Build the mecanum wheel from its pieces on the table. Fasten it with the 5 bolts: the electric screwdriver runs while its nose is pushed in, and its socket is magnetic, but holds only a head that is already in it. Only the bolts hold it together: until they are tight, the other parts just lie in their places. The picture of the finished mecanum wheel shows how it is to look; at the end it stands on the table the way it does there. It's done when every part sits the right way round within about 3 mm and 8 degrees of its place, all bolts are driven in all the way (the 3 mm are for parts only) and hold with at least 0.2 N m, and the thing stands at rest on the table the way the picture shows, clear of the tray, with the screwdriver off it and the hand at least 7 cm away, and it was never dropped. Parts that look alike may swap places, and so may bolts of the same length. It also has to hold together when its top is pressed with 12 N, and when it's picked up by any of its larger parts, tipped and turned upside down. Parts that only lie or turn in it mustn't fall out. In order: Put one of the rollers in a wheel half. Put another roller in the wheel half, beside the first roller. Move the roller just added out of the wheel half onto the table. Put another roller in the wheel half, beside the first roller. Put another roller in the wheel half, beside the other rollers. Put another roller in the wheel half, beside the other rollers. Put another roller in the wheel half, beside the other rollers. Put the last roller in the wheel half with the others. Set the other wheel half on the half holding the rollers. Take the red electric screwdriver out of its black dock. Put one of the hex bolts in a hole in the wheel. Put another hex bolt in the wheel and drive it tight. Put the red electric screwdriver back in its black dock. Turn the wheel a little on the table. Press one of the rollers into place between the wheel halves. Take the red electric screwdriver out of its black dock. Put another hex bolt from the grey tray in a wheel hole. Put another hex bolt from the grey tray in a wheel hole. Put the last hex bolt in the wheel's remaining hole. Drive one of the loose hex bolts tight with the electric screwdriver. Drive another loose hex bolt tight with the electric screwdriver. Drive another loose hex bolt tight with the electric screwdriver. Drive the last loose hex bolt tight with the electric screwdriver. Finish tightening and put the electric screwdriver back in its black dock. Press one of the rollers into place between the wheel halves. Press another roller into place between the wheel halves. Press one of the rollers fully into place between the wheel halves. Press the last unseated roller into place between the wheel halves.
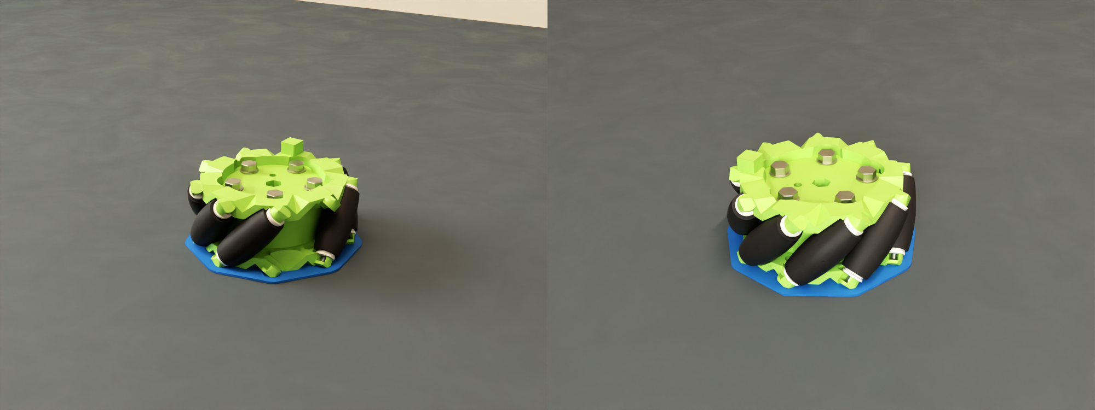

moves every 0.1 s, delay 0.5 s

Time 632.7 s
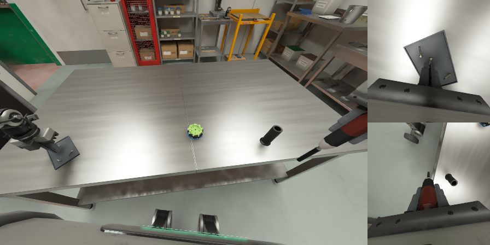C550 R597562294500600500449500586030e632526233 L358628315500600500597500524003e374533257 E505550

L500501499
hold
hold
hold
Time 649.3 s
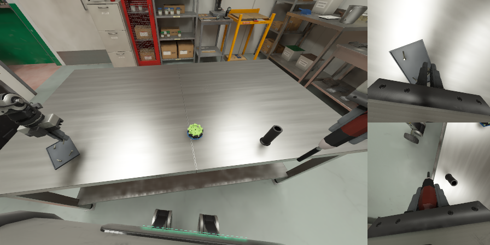C550 R597562294500600500449500586030e632526233 L368620326513599503594487530008e376532262 E505550

L554495512498490482500
L553494511497491482500
L553494509495490481500
L551492508494489481500
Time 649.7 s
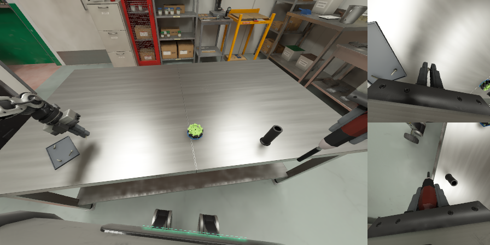C550 R597562294500600500449500586030e632526233 L389620333535593507584465541008e377533266 E505550

L550490507493490481500
L549487508492489480500e506506511
L549486507490489479500
L548484506488488478500
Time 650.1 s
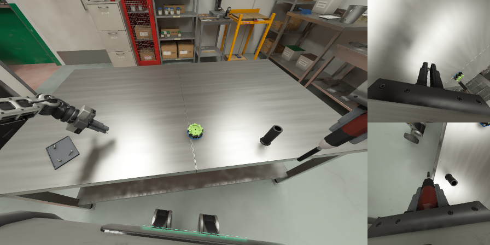C550 R597561294500600500449500586030e632526233 L412618338558581510566447554008e379535270 E505550

L549482503486488477500
L549481503484488477500
L548480505481487476500
L546480505479487475500
